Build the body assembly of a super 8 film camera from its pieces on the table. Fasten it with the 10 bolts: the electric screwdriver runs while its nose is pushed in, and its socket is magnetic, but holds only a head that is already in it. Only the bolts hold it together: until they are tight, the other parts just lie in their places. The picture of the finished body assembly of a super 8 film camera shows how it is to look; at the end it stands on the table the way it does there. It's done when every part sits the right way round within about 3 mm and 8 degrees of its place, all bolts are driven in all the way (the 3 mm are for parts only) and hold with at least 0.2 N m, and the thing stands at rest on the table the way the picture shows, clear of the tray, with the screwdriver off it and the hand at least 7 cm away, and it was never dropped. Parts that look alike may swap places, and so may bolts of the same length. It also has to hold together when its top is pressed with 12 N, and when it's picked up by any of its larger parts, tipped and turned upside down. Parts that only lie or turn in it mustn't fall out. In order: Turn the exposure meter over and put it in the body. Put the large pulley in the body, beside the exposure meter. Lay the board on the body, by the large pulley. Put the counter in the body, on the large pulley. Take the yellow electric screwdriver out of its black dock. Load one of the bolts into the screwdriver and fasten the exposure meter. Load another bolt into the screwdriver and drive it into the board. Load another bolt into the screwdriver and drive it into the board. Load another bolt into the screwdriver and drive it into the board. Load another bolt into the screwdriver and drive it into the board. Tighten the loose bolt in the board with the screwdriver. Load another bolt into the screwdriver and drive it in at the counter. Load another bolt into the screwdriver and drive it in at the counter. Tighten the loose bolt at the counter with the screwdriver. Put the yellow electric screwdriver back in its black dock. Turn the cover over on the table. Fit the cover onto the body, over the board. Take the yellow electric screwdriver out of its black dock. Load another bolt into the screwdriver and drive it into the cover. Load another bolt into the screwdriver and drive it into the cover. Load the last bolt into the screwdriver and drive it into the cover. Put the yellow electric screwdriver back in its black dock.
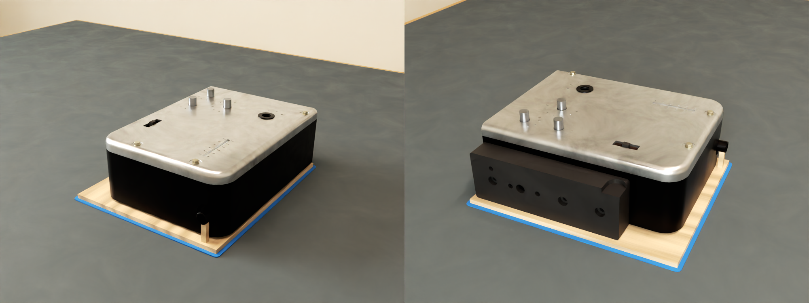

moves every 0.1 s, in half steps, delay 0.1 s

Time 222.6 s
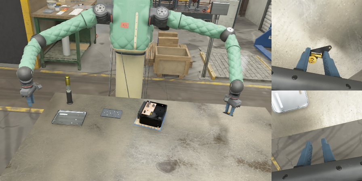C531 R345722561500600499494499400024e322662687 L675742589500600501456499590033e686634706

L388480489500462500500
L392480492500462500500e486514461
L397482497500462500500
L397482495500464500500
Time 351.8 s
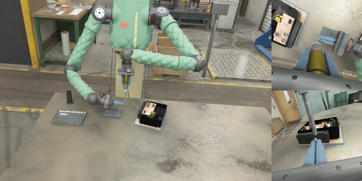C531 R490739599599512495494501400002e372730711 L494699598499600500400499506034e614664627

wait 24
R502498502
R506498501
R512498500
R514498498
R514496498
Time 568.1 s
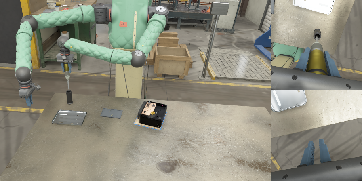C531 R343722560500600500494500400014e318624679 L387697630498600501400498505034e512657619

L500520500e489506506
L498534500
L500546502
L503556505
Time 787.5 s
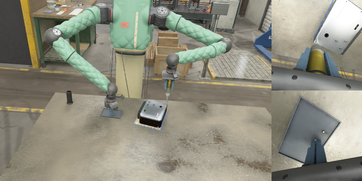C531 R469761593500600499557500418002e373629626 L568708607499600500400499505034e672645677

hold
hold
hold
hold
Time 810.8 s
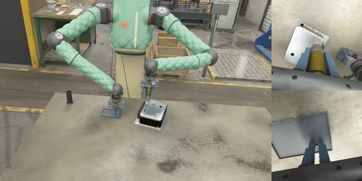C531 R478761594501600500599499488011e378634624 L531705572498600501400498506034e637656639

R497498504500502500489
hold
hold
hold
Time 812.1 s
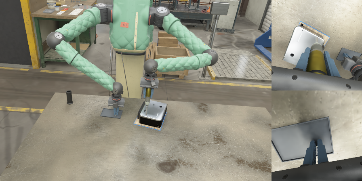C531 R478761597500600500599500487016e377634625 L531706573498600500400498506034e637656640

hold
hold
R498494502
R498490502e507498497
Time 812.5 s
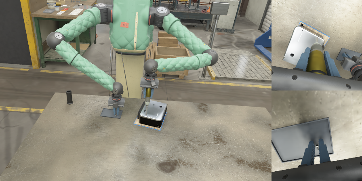C531 R478761597500600500599500487012e377634625 L531706572498600500400498506034e637656640

R498484498
R497480493498500500505
R496480487
R497480483
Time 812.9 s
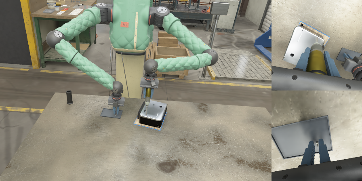C531 R478758596500600499599499487016e376632625 L531706572498600500400498506034e637656640

R499486484500500498497
R498490489
R499494496
hold
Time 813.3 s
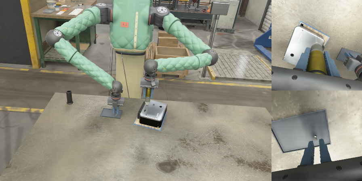C531 R478755593501600499599499487014e376631625 L531706572498600500400498506034e637656640

hold
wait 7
L499496504
L499500504
L499506504
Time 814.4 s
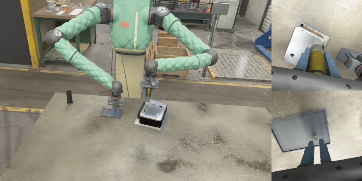C531 R478755592501600499599499487014e376631625 L531706573498600500400498506034e637656640

L499508504
hold
hold
L498506502
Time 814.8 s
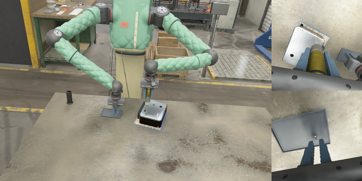C531 R478755593501600499599499487014e376631625 L531706573498600500400498506034e638656640

hold
hold
L499506504
hold
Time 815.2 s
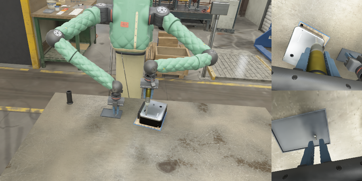C531 R478755593501600499599499487014e376631625 L531707572498600500400498506034e637656640

hold
hold
hold
hold
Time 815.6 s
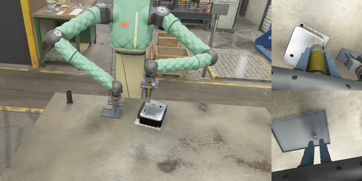C531 R478755593501600499599499487014e376631625 L531707572498600500400498505034e637656640

L497506504
hold
L499506504
hold
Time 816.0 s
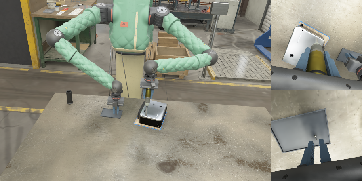C531 R478755593501600499599499487014e376631625 L531707572498600500400498506034e637656640

hold
hold
hold
hold
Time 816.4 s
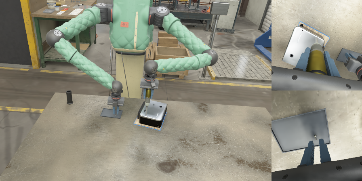C531 R478755593501600499599499487014e376631625 L531707573498600500400498505034e637656640

L499506504
hold
hold
hold
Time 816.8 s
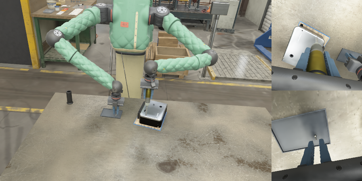C531 R478755593501600499599499487014e376631625 L531707573498600500400498505034e637657640

L499506504
hold
hold
L499506504
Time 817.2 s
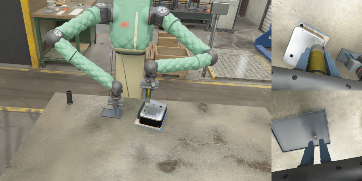C531 R478755593501600499599499487014e376631625 L531708573498600500400498505034e637657640

hold
hold
L499506504
hold
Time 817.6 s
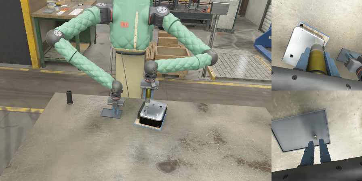C531 R478755593501600499599499487014e376631625 L531708573498600500400498505034e637657640

hold
hold
L499506504
hold
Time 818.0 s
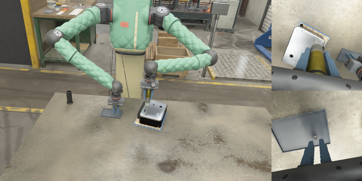C531 R478755593501600499599499487014e376631625 L531708573498600500400498505033e637657640

L499506504
L499506504
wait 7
L499502504
L499496504
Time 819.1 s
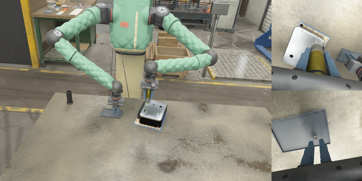C531 R478755593501600499599499487014e376631625 L531708572498600500400498505033e637657640

L499492504
L499490504
L500490502
L500488502
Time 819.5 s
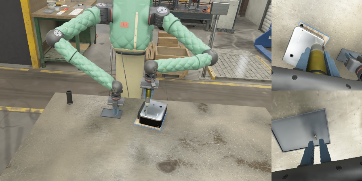C531 R478756592501600499599499487014e376631625 L531707572498600500400498506033e637656640

hold
hold
hold
hold
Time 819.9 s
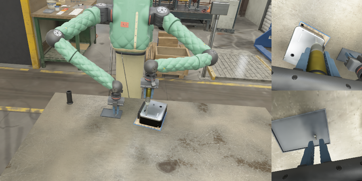C531 R478755593501600499599499487014e376631625 L531706573498600500400498506033e637656640

hold
hold
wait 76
R498498502500500500496 L497492504
R500502502 L497490504
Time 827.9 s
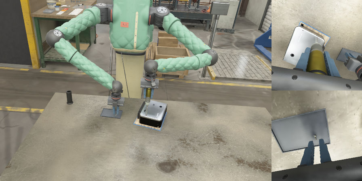C531 R478755592501600499599499487014e376631625 L531706572498600500400498506033e637656640

R500508502500502500500 L497486504
R499514504 L498482502
R497516504500504500500 L498478502
R497514504 L498476502
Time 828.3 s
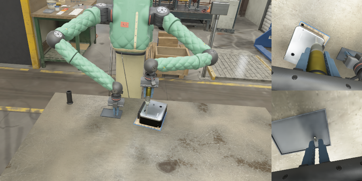C531 R478758593501600500599499486010e377632625 L531704573498600500400498506033e637655640

R498510502 L497476504
R500508502500502500503 L497478504
R500504502 L498484502
R497502504 L500490502
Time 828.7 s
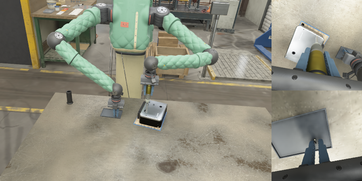C531 R478761593501600500599499484010e377634625 L531700573498600500400498506033e637654639

R498500502500500500496
hold
hold
R497500504500500500493
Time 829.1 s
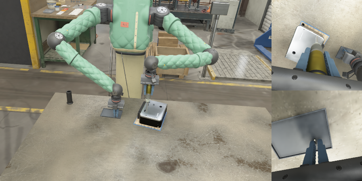C531 R478761593501600500599499484007e377635625 L531700573498600500400498506033e637654639

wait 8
L498494502
hold
hold
hold
hold
R499494504 L490494509
R499488504500502498500 L481494515
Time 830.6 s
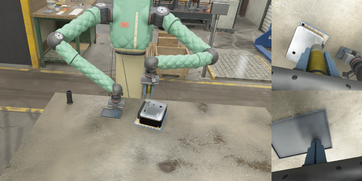C531 R478761593501600500599499484002e377635625 L531700573498600500400498506033e637654639

R501478504499508492500 L463492528
R503470505501516484500 L447490540
R507464507503528470500 L429488551e458512475
R508464512507540461500 L415488559
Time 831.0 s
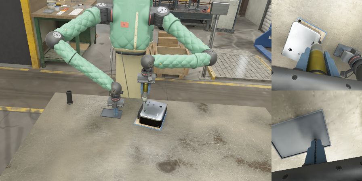C531 R479757593507600500597494478002e373634627 L524700578499600500400499506033e634655637

R510468512510546453500 L410488566
R512474510513548447500 L416492567
R514478511517548446500e433558562 L425496558e448518473
R515478509523548445500 L433500548
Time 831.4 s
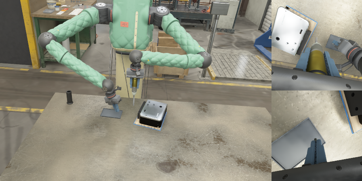C531 R481751595538593500579468448002e357641638 L506698591499600500400499505033e624659632

R517478509527546446500 L452500534
R514478511532542444500 L467498525
R514480511533536447500 L485498516
R511480508535532449500e480596572 L494496509
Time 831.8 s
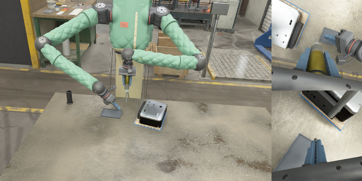C531 R484747596570571498541458419002e344654653 L495699598499600500400499506033e615661628

R511482510539530448500e489590567
R511480510541526448500e498586560
R509480510541522450500e507592558
R515478509540518452500
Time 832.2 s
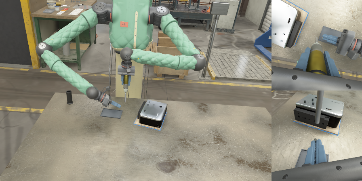C531 R485743598590543497509474404002e340670667 L494699599499600500400499506033e615661627

R519480507535514459500
R523484506525508470500
R522488502513504480500
R520494501506502491500
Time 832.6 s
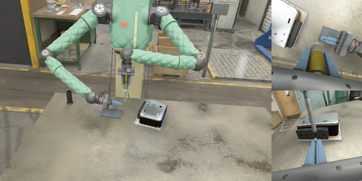C531 R488740599598517495495498400002e342686677 L494699599499600500400499506033e615662627

R516496501
hold
hold
hold
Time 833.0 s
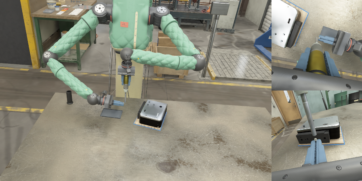C531 R491739599599513495495501400002e344689678 L494699599499600501400499506033e615662627

hold
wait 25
R506498503
R508498501
R512498502
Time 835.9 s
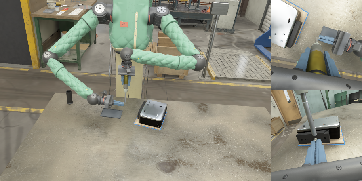C531 R491739599599513495495501400002e344689678 L494699599499600501400499506033e615662627

R516496501
R516496503
hold
R504492503
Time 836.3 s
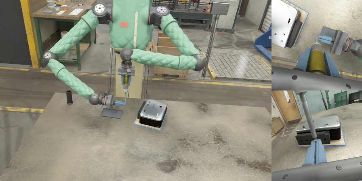C531 R494739599599513495495501400002e346690677 L494699599499600501400499506033e615662627

R502488502
R502488502
R502488502
R502486502
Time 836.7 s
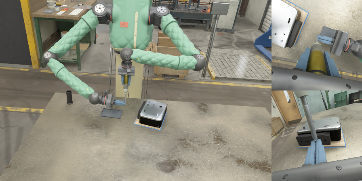C531 R494738599599513495495501400002e345689676 L494699599499600501400499506033e615662627

R502484500
R502484500500500498500
R502486502
R504488503
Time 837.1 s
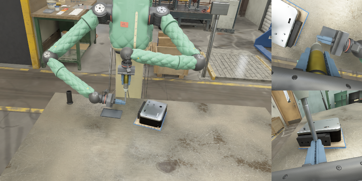C531 R494736599599513495494502400001e345688676 L494698599499600501400499506033e614661627

hold
R504492503
hold
hold
